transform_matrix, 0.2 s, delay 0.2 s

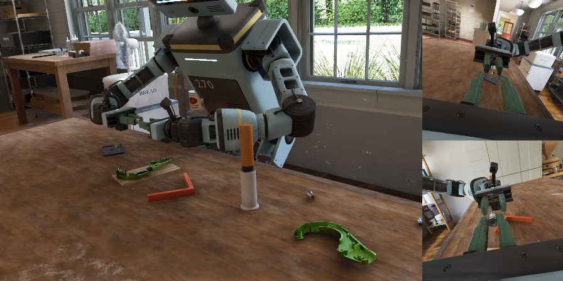R 495 18 929, 0 100 0, 100 0 0, 17. L 497 83 930, -2 -100 -2, -100 2 0, 31. Base. Camera 1249 1165 1264, -65 -69 -30, -71 70 -7
right matrix: 0.003 1.000 -0.005 0.495 0.003 0.005 1.000 0.018 1.000 -0.003 -0.003 0.929; gripper: 0.017
left matrix: -0.004 -1.000 -0.016 0.497 -0.015 0.016 -1.000 0.083 1.000 -0.004 -0.015 0.930; gripper: 0.031
base: 0.000 0.000 0.000

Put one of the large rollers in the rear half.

right matrix: 0.004 1.000 -0.006 0.494 0.004 0.006 1.000 0.018 1.000 -0.004 -0.004 0.929; gripper: 0.000
left matrix: -0.003 -1.000 -0.015 0.496 -0.015 0.015 -1.000 0.078 1.000 -0.003 -0.015 0.930
